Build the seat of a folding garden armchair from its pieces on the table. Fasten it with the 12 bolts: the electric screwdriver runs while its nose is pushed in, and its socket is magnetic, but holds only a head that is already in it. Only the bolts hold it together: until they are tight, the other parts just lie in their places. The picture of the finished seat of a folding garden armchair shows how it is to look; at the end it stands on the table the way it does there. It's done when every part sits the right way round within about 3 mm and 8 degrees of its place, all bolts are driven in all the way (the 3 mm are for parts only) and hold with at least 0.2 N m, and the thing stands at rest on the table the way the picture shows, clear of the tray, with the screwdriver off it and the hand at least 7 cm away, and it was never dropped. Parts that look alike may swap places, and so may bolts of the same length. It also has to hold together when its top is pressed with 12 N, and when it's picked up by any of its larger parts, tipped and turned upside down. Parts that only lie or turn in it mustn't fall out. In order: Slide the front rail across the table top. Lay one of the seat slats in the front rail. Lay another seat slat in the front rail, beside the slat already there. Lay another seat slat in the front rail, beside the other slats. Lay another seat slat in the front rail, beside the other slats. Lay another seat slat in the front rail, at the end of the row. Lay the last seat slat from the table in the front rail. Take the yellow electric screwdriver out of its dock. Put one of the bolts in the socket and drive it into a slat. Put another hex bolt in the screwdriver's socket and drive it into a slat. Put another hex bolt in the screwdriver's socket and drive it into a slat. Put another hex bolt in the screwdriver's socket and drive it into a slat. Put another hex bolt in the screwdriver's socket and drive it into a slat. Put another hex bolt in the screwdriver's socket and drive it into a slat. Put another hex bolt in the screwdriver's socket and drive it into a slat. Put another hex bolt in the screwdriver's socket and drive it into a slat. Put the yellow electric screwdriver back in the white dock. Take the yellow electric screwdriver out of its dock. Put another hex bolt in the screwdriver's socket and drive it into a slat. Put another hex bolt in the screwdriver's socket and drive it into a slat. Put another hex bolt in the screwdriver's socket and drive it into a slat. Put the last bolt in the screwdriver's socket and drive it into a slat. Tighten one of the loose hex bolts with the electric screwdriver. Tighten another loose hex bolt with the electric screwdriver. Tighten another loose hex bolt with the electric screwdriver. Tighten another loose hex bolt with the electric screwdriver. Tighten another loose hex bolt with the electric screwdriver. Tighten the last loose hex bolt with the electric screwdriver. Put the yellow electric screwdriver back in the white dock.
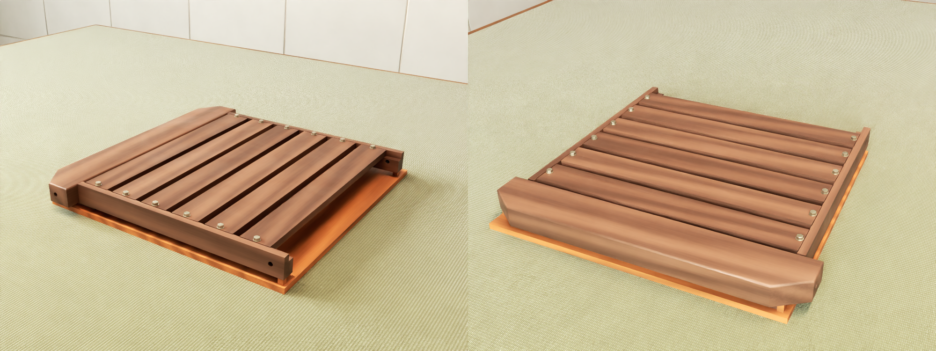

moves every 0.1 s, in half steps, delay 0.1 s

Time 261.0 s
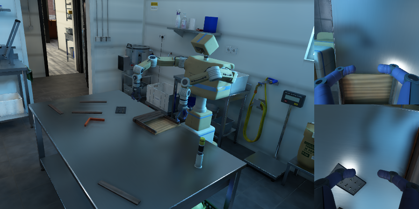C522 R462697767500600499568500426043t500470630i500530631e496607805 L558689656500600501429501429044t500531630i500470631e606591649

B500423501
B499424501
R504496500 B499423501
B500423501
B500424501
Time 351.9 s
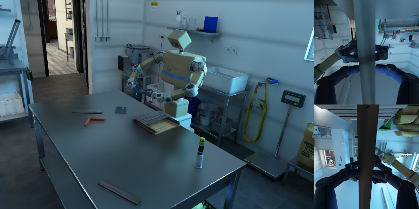C522 R482671756558497419582500558024t500478631i500519630e460645865 L480666758433496574426500433028t500525630i500479630e583643708

Lt500492497
Lt500491497i500514494
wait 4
Rt500506498i500491496
Rt500499500i500499500
Rt500498500i500502500
Rt500495500i500505500
Rt500490500i500511500 Lt500491496
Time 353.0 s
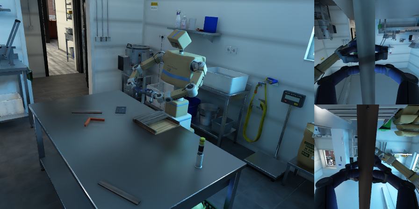C522 R482671756558497419582500558025t500478631i500519630e460645865 L480666757433496574426500433026t500523630i500480630e583643708

Rt500492499
Rt500495500
Rt500499499
hold
Rt500501500
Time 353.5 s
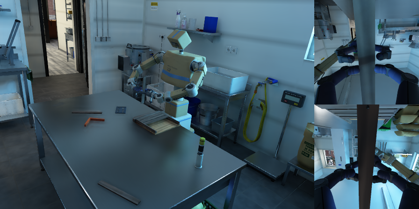C522 R482671756558497419581500558044t500469630i500529630e460645865 L480666757433496574426500433026t500523630i500480630e583643708

R494498513t500501500
R480498532
R465498553508500505500
R453500568519500514500
R449498573528500522500 L507498496495500496500
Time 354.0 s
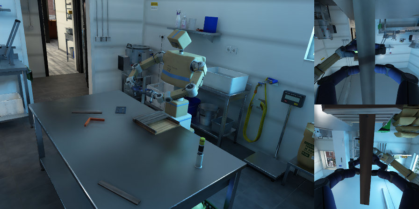C522 R478671762558499418582499558044t500470630i500530630e458643870 L480666757433496574426500433026t500523630i500480630e583643708

R455500564533498526500 L517500482488500489500
R465500553536498527500 L526500469482500483500
R466500550539498527500 L533500462476500477500
R464500551540498529500 L535500459472500475500
R467500549540498529500 L534502460472502475500
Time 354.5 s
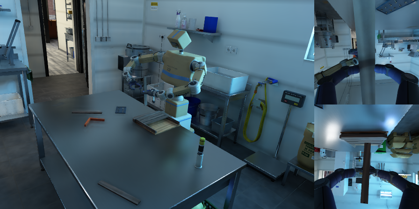C522 R465673779553538425582500558044t500470630i500530630e451625883 L485667751434516573426500433026t500523630i500480630e587635702

R470502543540500529500 L534504460472502475500
R475506535540500529500 L534504460472500475500
R479510530540498529500 L535504459472500475500
R481514526540498529500 L535502461472502475500
R483516522540498529500 L533500462472502475500
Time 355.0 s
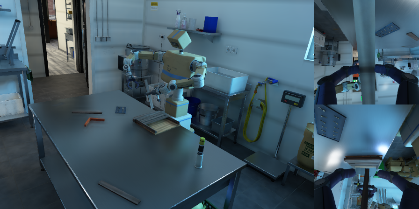C522 R457676790539573444582501558044t500470630i500530630e448609882 L494670739441547565426500433026t500523630i500480630e592619697

R487520517540500529500 L533502462472502475500
R491522515540500529500e509458425 L533504462474500474500
R492524514540500529500 L533506462472500475500t500491495e479448504
R494524513541498531500e520470409 L535512461471500473500i500513494
R496526509538498530500 L531512459471502473500e469452510
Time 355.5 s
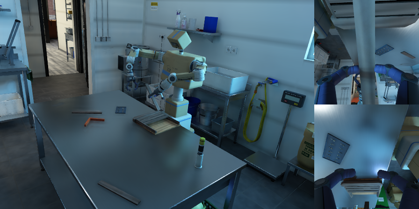C522 R453683795518595474582500558044t500470630i500530630e450598867 L502672728454573551426500433025t500522630i500480630e591607696

R498530508536500527500 L534524460473500472500
R498516504528500522500 L529520456472500475500t500492496
R500514504520500516500 L529530453472500475500
L528534454472502475500
L525536453472500475500
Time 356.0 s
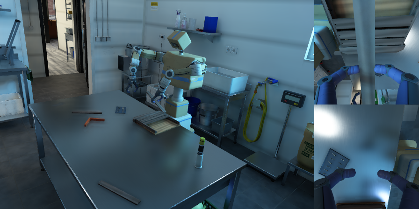C522 R452689797500600499581501559044t500470630i500530630e456596848 L511680715473591531426500433025t500522629i500480630e584598699

L523540454472500475500
L524542452472500475500
L524544452472500475500
L523540457476500477500
L521532465480500484500
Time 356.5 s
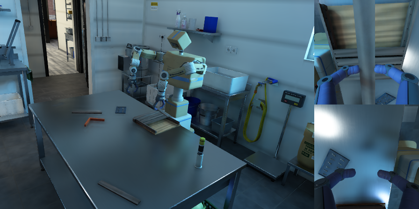C522 R452689797500600499581501559044t500470630i500530630e456596847 L517691701494600508426501433025t500522629i500480630e573597704

L515516479487500491500
L507506493
L503500501496500498500
hold
R501498502
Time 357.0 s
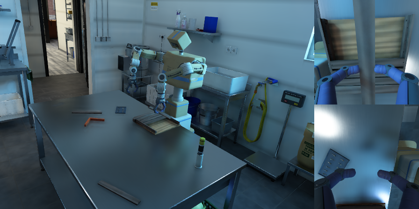C522 R452689797500600499581501559044t500470630i500530630e456596847 L519695697500600500426500433025t500522629i500480630e568599707

hold
hold
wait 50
L503498501501494502500
L503500501504484502500
L504502500507472503500
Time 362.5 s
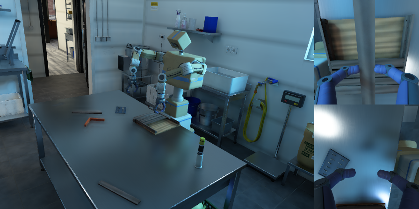C522 R452689797500600499581501559044t500470630i500530630e456596847 L519695697500600500427500432025t500522629i500480630e568599707

L504502500507466503500
L503502501507466503500
L503504501507464503500
L503504501507464503500
L503504501507464503500
